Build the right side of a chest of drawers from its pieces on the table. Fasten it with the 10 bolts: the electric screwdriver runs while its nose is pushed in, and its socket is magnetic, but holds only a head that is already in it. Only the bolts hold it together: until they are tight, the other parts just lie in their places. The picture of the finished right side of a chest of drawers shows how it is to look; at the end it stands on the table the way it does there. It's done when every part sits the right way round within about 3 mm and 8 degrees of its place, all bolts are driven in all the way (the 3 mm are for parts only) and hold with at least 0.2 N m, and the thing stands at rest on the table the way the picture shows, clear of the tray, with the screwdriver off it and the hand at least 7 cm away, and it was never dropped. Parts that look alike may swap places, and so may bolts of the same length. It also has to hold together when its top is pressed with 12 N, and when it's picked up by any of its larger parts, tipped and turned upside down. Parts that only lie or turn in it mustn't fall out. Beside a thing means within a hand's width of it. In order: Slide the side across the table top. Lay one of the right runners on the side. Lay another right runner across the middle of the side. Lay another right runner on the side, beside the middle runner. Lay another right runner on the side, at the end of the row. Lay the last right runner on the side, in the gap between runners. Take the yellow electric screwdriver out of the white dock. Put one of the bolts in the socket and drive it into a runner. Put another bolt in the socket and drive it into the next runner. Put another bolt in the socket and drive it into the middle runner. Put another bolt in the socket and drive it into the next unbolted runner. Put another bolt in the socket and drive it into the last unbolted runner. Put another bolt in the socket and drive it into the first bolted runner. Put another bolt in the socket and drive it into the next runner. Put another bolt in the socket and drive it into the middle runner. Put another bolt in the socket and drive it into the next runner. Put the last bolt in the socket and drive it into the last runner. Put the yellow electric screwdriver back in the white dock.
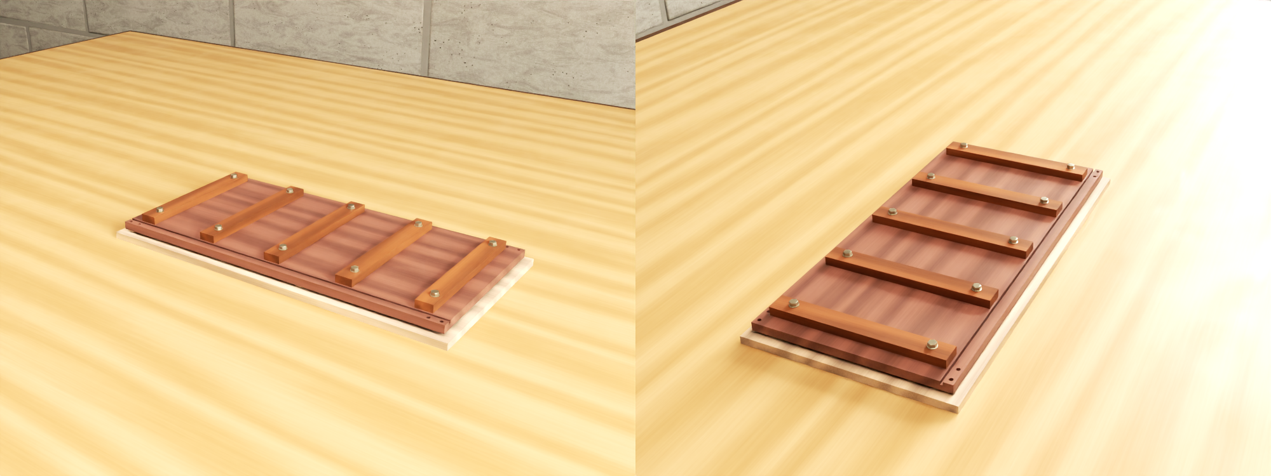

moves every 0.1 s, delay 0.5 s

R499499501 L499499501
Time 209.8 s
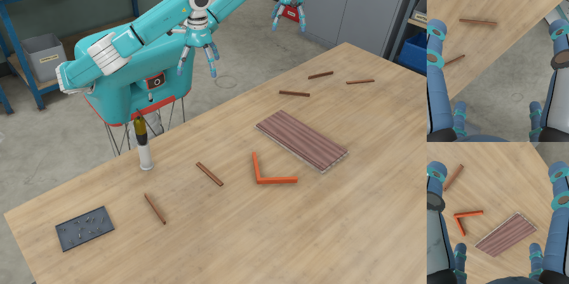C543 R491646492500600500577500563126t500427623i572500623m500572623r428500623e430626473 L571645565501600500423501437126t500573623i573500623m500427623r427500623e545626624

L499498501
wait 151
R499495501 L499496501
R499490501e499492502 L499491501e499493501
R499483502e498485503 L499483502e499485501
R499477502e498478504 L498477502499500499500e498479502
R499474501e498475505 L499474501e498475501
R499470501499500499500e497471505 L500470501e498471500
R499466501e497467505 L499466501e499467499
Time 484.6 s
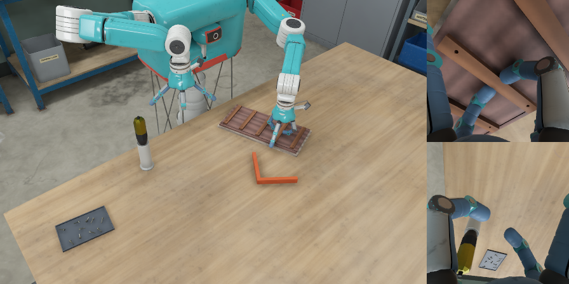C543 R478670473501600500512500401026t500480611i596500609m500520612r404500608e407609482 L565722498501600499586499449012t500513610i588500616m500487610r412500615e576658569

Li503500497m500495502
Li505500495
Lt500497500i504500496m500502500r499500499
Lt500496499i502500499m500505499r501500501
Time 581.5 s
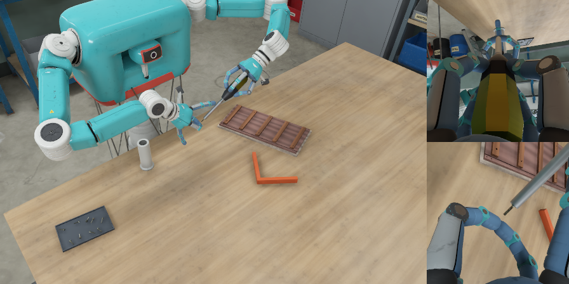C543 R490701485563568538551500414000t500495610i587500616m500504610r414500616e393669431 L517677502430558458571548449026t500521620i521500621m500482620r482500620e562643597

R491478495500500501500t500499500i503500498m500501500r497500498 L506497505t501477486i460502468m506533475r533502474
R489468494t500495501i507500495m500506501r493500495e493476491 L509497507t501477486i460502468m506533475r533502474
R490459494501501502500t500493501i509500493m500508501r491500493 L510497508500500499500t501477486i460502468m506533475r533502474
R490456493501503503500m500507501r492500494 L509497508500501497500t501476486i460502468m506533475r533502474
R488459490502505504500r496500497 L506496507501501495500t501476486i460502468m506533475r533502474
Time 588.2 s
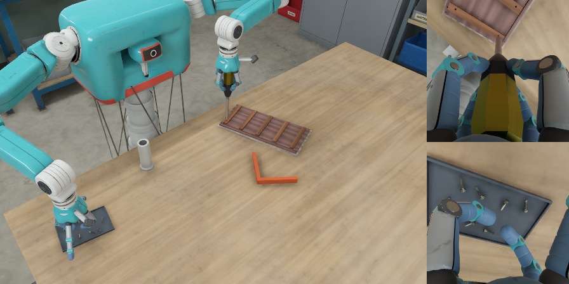C543 R406718391501600500400501491012t500487611i596500609m500513611r404500609e349645431 L515681513500600499571500430026t500521620i521500621m500482620r481500620e557621572

Lt501477486i460502468m506533475r533502475
Lt501477486i460502468m506533475r533502475
Lt501477486i460502468m506533475r533502475
Lt501477486i460502468m506533475r533502475
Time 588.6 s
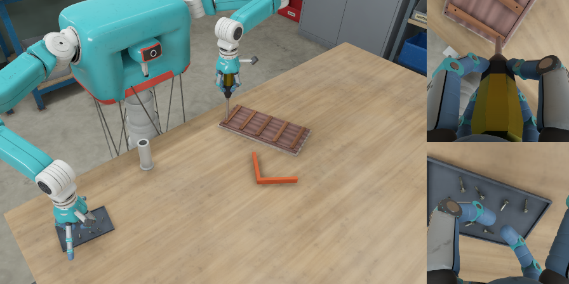C543 R406718391501600500400501491012t500487611i596500609m500513611r404500609e349645431 L515682513500600500571500430026t500521620i521500621m500482620r481500620e557621572

Lt501477486i460502468m506533475r533502475
Lt501477486i460502468m506533475r533502475
Lt501477486i460502468m506533475r533502475
Lt501477486i460502468m506533475r533502475
Lt501477486i460502468m506533475r533503475
L500498500t501477486i460502468m506533475r533503475
Lt501477486i460502468m506533475r533503475
L499499500t501477486i460502468m506533475r533503475
L499499501t501477486i460502468m506533475r533503475
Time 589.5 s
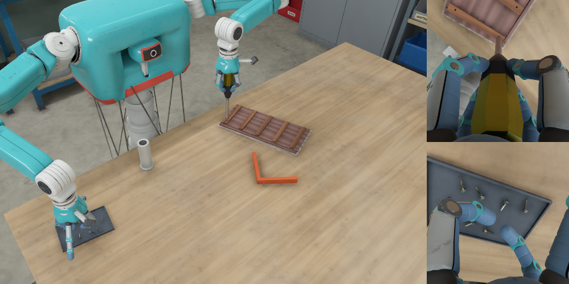C543 R406718391501600500400501491012t500487611i596500609m500513611r404500609e349645431 L515682513500600499571500430026t500521620i521500621m500482620r481500620e557621572

L500500501t501477486i460502468m506533475r533503475
L500500501t501477486i460502468m506533475r533503475
L499501501t501477486i460502468m506533475r533503475
L499501501t501477486i460502468m506533475r533503475
L500500501t501477486i460502468m506533475r533503475
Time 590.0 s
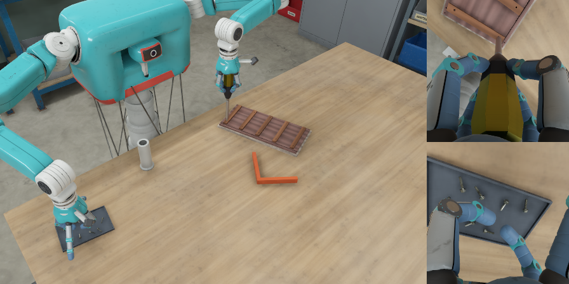C543 R406718391501600500400501491012t500487611i596500609m500513611r404500609e349645431 L515682513500600500571500430026t500521620i521500621m500482620r481500620e557621572

Lt501477486i460502468m506533475r533503475
Lt501477486i460502468m506533475r533503475
Lt501477486i460502468m506533475r533503475
Lt501477486i460502468m506533475r533503475
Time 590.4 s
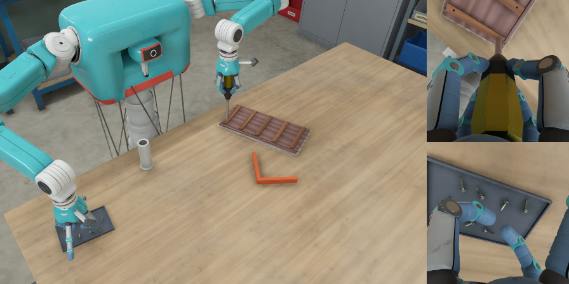C543 R406718391501600500400501491012t500487611i596500609m500513611r404500609e349645431 L515683513500600499571500430026t500521620i521500621m500482620r481500620e557622572

Lt501477486i460502468m506533475r533503475
L499497500t501477486i460502468m506533475r533503475
Lt501477486i460502468m506533475r533503475
Lt501477486i460502468m506533475r533503475
Lt501477486i460502468m506533475r533503475
Lt501477486i460502468m506533475r533503475
L499499501t501477486i460502468m506533475r533503475
L499501501t501477486i460502468m506533475r533503475
L499503501t501477486i460502468m506533475r533503475
L500504501t501477486i461502469m506533475r533503475
L500504501t501477486i461502469m506533475r533503475
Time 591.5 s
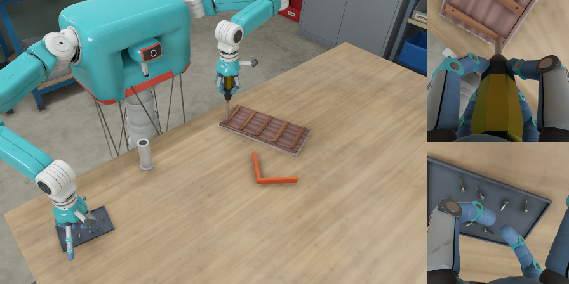C543 R406718391501600500400501491012t500487611i596500609m500513611r404500609e349645431 L515684513500600500571500430026t500521620i521500621m500482620r481500620e557623572

L500503501t501477486i461502469m506533475r533503475
Lt501477486i460502468m506533475r533503475
L500503501t501477486i460502468m506533475r533503475
Lt501477486i461502469m506533475r533503475
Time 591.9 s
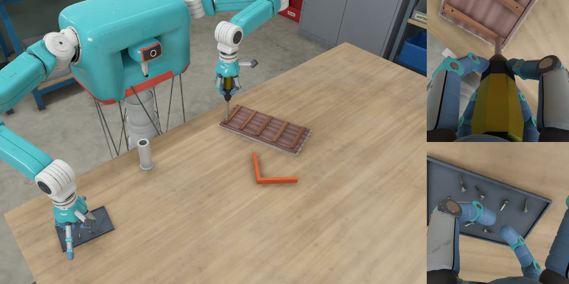C543 R406718391501600500400501491012t500487611i596500609m500513611r404500609e349645431 L515685513500600499571499430026t500521620i521500621m500482620r481500620e557623572

Lt501477486i461502469m506533475r533503475
Lt501477486i461502469m506533475r533503475
Lt501477486i460502468m506533475r533503475
Lt501477486i460502468m506533475r533503475
